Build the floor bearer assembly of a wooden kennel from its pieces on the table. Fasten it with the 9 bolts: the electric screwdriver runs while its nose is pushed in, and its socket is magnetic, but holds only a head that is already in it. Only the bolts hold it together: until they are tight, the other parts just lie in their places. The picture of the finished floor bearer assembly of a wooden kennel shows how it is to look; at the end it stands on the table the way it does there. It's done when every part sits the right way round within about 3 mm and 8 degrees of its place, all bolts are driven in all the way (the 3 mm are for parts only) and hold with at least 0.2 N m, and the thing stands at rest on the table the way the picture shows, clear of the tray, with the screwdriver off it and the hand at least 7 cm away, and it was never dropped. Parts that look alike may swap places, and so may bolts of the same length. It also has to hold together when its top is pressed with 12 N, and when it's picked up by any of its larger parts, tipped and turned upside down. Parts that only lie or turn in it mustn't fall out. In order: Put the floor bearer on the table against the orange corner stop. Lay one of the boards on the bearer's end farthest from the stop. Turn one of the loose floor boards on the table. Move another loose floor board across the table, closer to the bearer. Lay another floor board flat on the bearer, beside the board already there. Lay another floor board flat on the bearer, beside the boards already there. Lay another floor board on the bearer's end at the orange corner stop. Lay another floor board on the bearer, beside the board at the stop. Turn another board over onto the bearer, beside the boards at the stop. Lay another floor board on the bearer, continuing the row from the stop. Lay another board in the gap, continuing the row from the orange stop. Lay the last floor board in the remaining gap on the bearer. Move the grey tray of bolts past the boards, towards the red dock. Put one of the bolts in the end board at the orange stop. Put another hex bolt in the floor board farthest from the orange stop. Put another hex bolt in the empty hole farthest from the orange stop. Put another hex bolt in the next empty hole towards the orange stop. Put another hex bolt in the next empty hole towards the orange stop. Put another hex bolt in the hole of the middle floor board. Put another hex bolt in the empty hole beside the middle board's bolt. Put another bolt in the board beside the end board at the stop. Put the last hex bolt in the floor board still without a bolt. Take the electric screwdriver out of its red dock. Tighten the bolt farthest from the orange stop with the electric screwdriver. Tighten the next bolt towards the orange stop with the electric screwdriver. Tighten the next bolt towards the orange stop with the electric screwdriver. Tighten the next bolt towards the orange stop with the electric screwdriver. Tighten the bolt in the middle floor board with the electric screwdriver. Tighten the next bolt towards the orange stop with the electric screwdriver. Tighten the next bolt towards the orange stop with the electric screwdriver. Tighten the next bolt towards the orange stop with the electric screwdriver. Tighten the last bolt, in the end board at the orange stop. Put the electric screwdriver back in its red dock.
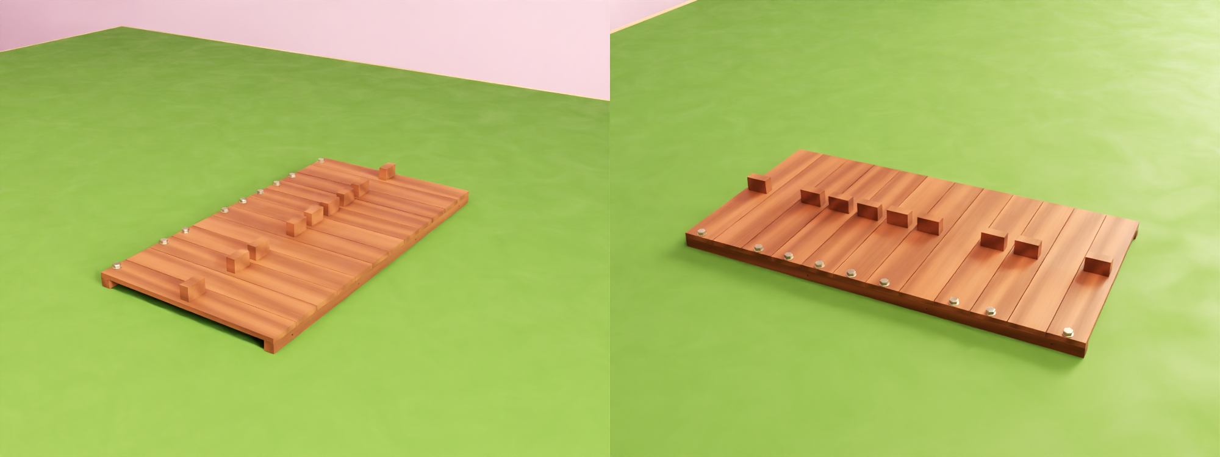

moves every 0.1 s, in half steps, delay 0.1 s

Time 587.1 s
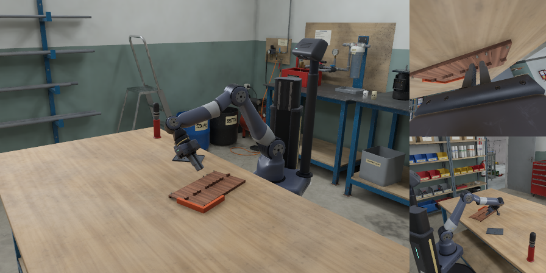C517 R496652618553576462563495578011e538582674

R499480574550528495500
R497488580558534496500
R497494578560538498500
R497500574558538502500
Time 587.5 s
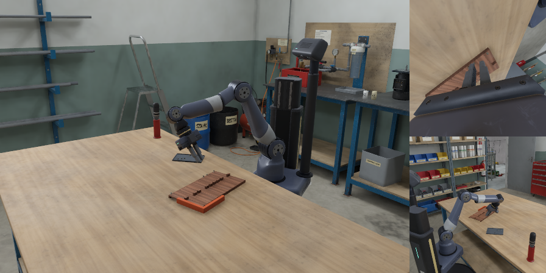C517 R496649635549585482579466552011e543578678

R495500574559540506500
R497502570557542508500
R496502568557542512500
R496502568555542514500
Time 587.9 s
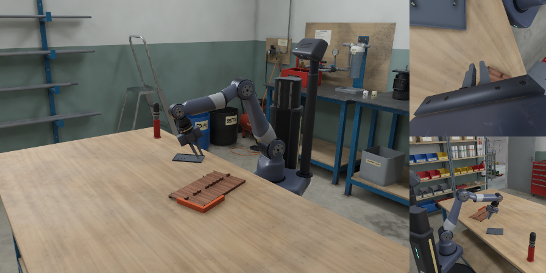C517 R494650650541591506591458508011e546576679

R497502570553542519500
R497500574554542523500
R495498574550542523500
R493500573544538523500
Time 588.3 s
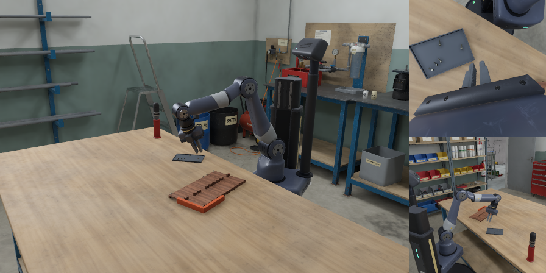C517 R493650666533589530591478464011e549574681

R494502563535530520500
R497502546527520516500
R500502528519512511500
R501502512508506505500
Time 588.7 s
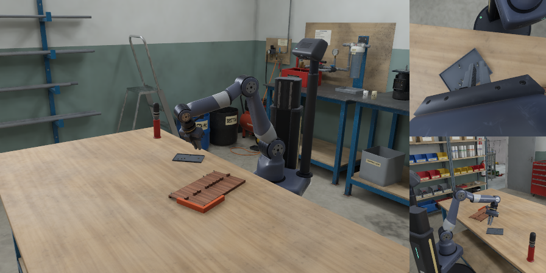C517 R493651676529586543584498446011e550573682

hold
hold
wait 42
R502502502
R502510502
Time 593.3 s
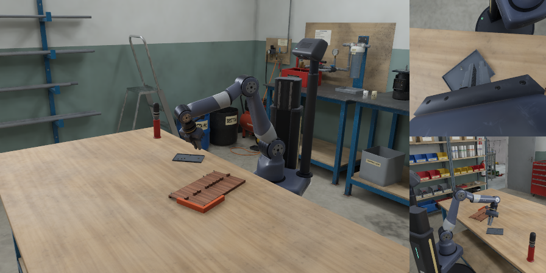C517 R493651677529585543584499446011e550573682

R502520502500500502500
R502526504
R502528506
R502528506
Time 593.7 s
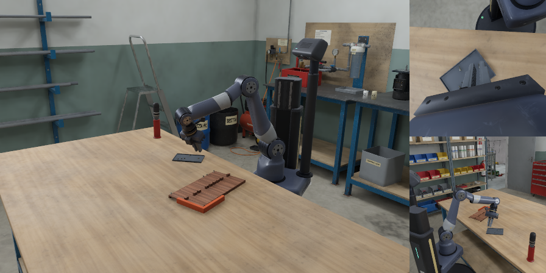C517 R493656678528586543584500446011e549574681

R502524504500498502500
R502518502
R500514502
R500510500
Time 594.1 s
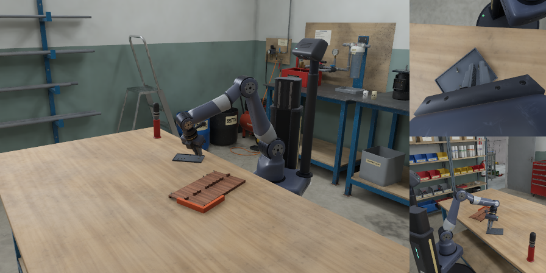C517 R493661678527586544584501446011e549574681

R500508500
R500508500
R500506500
R500504500
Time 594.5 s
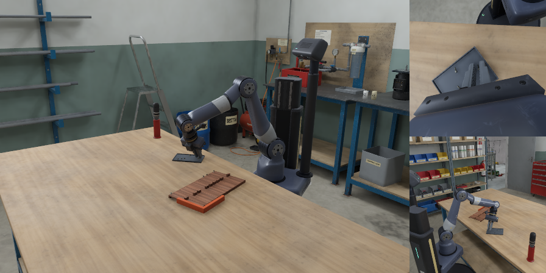C517 R493663678527586544584501446011e548574681

R500504500
hold
R502502502
R502502502
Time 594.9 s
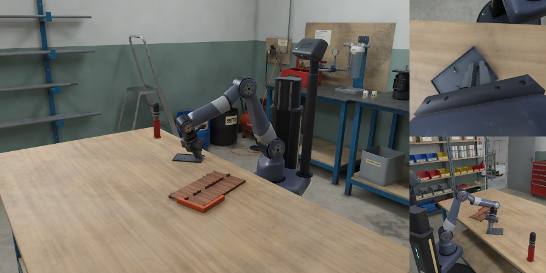C517 R493663678527586544584501446011e548575681

hold
R500500500500500500497
hold
R500500500500500500497
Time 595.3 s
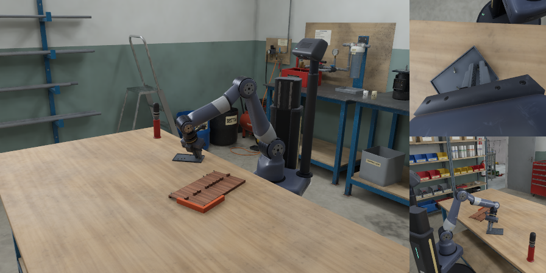C517 R493664678527586544584500446007e547575681

hold
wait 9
R502498502
R502480500498500500500
R502458494496498496500
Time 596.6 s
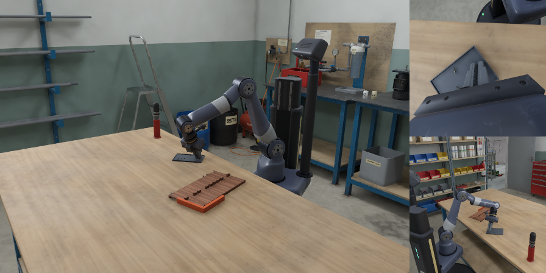C517 R493663678527586544584500446006e548574681

R500446474481486487500
R499446452466474476500
R498460434458468473500
R497478418452466473500
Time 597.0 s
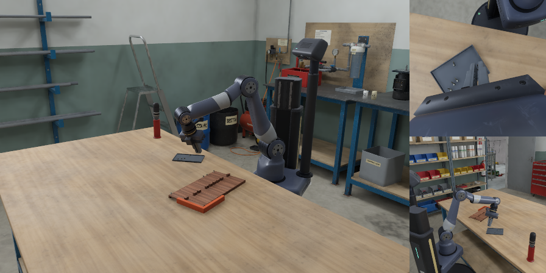C517 R493652671533589532590481460006e548574681

R497490416448464475500
R497494418446462477500
R499496424447464481500
R499496424445464486500
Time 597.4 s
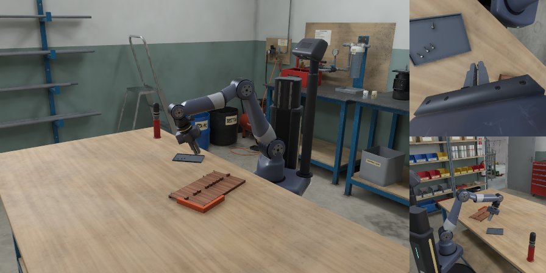C517 R492650652543590508590457498006e543578679

R497498424443464488500
R497498424441464492500
R497500424441464494500
R497500426442466498500
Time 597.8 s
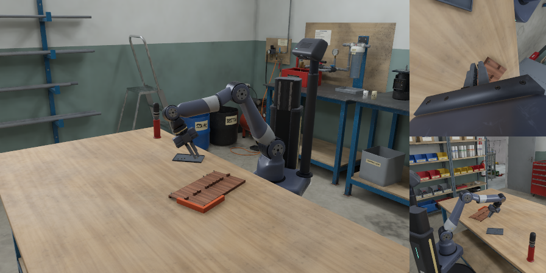C517 R491649636552584483581458541006e537582676

R497508420440466500500
R497514420442468504500
R497526430448474503500
R499534448456480505500
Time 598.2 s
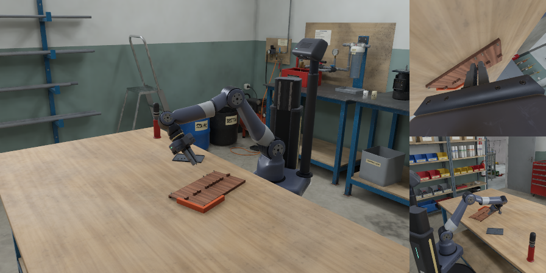C517 R491651619558573463566484573006e531588672

R500538472474490504500
R501530492492498501500
R502518500498500500500
hold
